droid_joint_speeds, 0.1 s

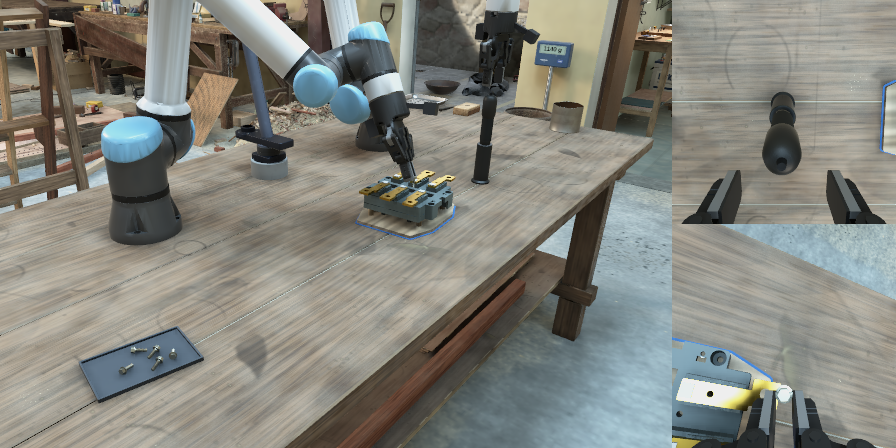R joints 34 11 120 152 110 10, 489 -71 147, 47 -9 -88, 27 -93 25, 11. L joints -7 -13 112 99 90 -7, 463 331 278, 0 0 -100, 0 -100 0, 56. Camera 1072 -979 520, -59 69 -42, 76 65 1

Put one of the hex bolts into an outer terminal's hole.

[0.33, 0.26, -0.42, -0.29, -0.07, 0.90, 0.91, 0.00, 0.00, 0.00, 0.00, 0.00, 0.00, 0.34]
